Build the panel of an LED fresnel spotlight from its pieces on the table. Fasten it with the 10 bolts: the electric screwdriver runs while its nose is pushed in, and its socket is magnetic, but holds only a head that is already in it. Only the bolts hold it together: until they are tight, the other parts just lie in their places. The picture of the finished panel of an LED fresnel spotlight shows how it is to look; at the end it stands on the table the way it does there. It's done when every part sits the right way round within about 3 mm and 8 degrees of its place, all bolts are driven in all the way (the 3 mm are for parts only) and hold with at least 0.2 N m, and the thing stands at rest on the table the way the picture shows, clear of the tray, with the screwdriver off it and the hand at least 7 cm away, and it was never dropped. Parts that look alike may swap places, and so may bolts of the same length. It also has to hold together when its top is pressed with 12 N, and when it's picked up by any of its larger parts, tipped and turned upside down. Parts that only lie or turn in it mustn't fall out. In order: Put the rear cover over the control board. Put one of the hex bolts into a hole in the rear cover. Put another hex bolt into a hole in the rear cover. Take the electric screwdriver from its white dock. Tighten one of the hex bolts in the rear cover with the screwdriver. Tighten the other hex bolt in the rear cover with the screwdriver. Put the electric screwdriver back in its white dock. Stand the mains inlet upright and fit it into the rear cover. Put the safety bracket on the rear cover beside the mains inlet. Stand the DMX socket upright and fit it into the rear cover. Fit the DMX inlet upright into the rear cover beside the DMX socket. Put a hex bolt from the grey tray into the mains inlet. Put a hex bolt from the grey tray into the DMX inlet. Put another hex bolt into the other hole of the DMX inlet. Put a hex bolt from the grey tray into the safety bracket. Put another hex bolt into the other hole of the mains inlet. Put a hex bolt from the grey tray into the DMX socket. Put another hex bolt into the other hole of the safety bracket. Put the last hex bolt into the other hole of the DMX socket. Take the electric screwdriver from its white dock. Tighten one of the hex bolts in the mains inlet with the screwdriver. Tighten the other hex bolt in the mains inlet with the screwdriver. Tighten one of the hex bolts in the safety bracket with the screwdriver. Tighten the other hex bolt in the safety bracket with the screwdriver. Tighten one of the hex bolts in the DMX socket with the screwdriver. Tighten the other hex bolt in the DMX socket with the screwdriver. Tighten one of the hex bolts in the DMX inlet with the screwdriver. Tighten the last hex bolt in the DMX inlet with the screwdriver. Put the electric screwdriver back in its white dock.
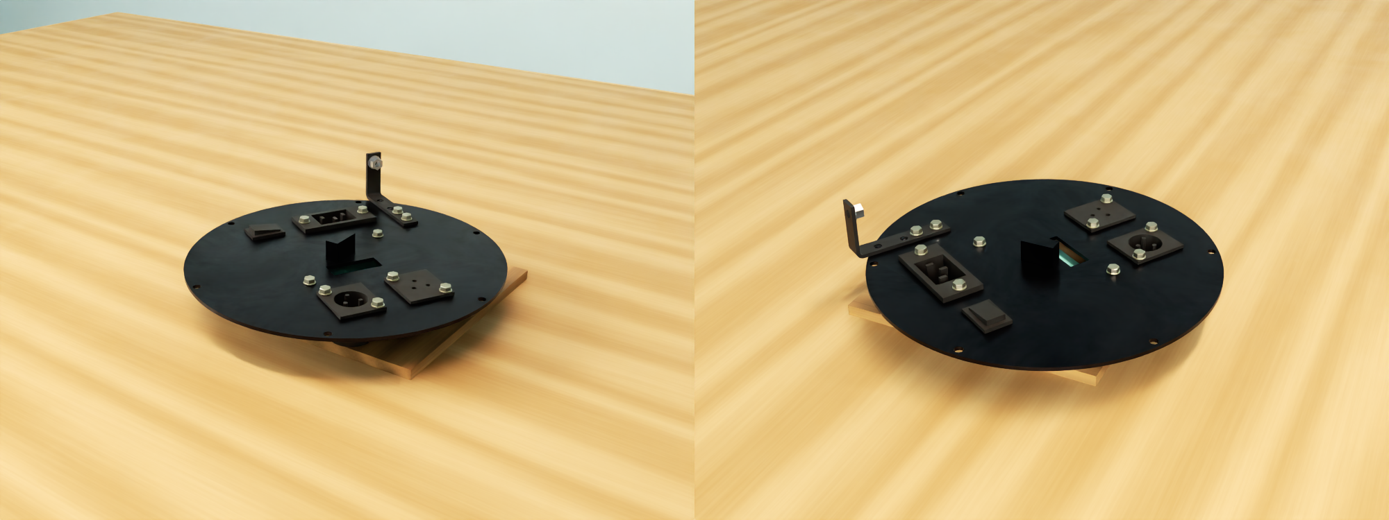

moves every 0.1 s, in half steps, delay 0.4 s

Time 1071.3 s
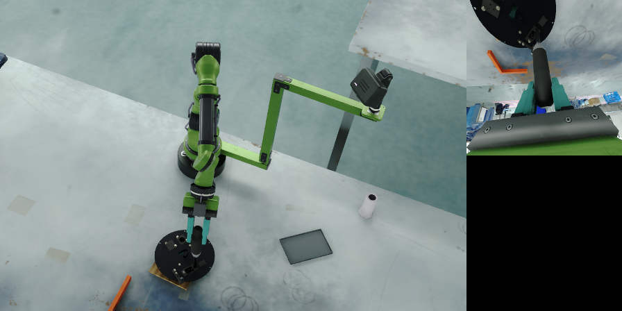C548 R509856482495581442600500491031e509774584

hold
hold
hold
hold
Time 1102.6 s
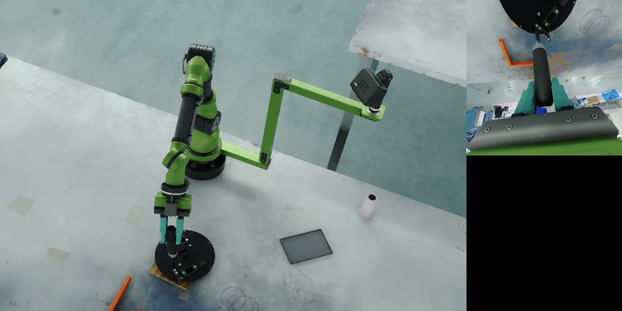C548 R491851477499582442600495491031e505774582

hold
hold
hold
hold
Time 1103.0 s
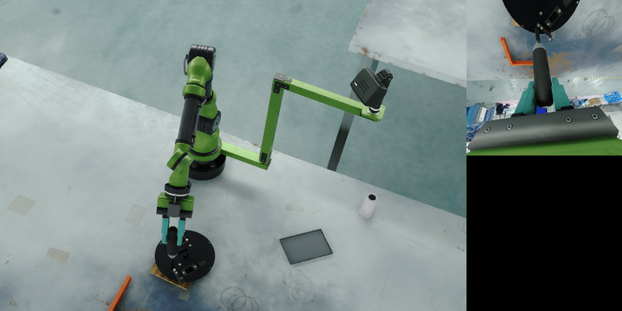C548 R492851477495582442600500491031e505774581

hold
hold
hold
hold
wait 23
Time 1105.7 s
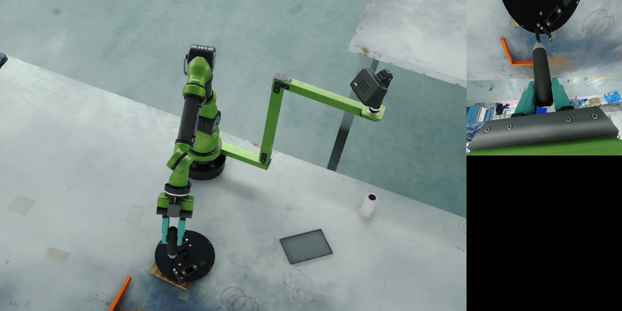C548 R492851477495582442600499491031e505774581

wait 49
R505498508493500502500
R514500518483500504500
R520502525479500505500
R522504526479500505500
R517504522483500504500
R512504513489500502500
R504502506
R501502503
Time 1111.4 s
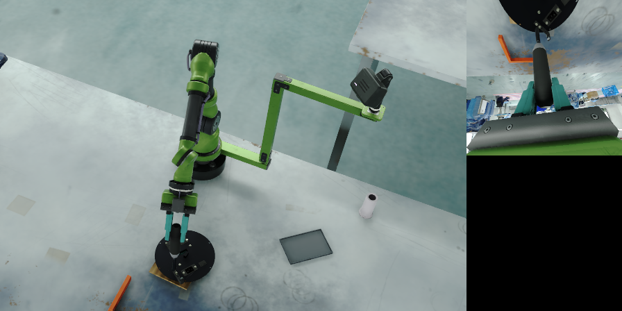C548 R495852480493575434600501491031e508773587

hold
hold
R500498500
hold
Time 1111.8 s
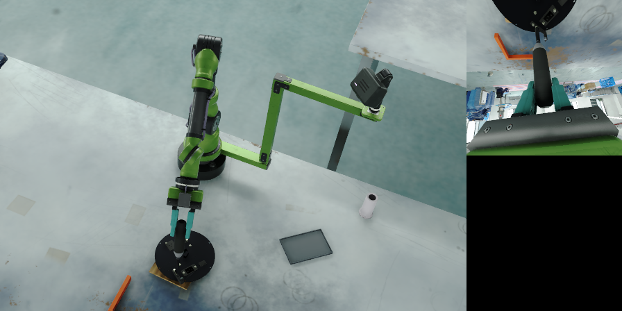C548 R497852483492568428600502491031e510773591

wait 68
R500498500499500502500
R503498499501500503500
R506498496502500505500
hold
hold
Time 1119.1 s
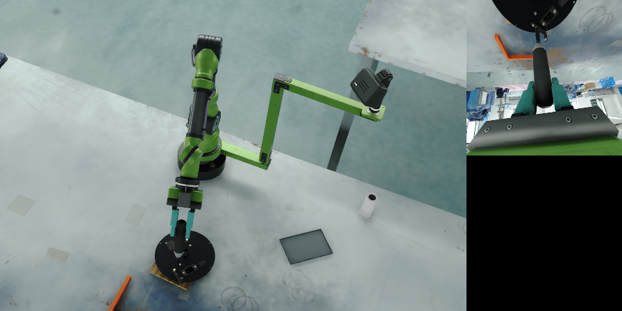C548 R497853483492569428600502491031e510773591

R502500501
hold
hold
hold
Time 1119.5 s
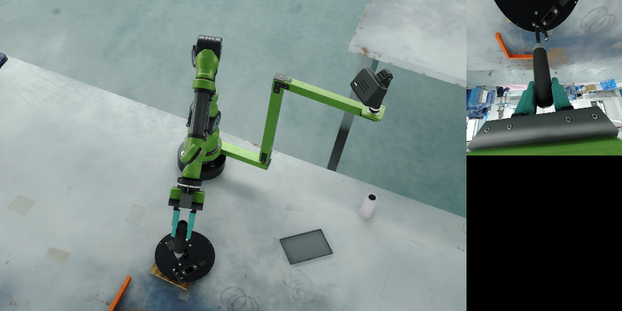C548 R498853483490569429599505491031e510773590

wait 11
R501498503498500499500
R503498503497500501500
hold
hold
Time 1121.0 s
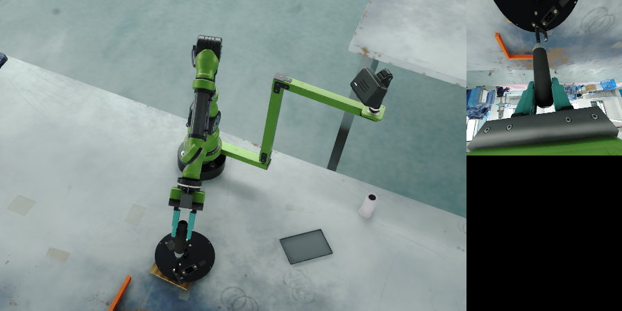C548 R498853483490569429599505491031e510773590

hold
hold
hold
hold
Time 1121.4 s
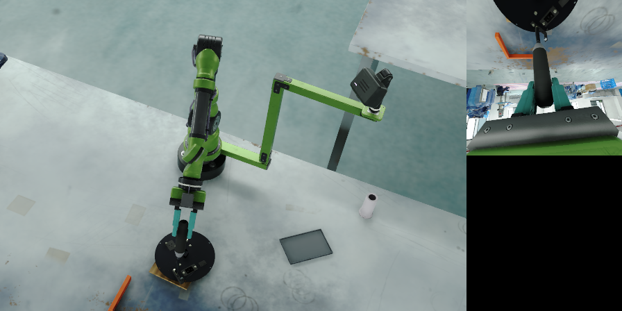C548 R499853483490568428599505491031e510773591

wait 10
R500502500
R500504500
R500506500
R500506500
hold
R499506502
R500508500
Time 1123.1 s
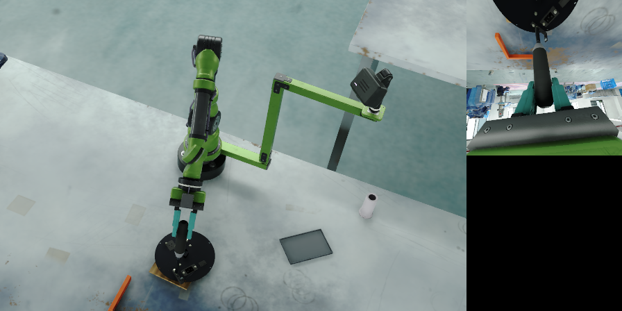C548 R498853483490568428599505491031e510773591

R498510499
R498512499
R498512499
R500512500
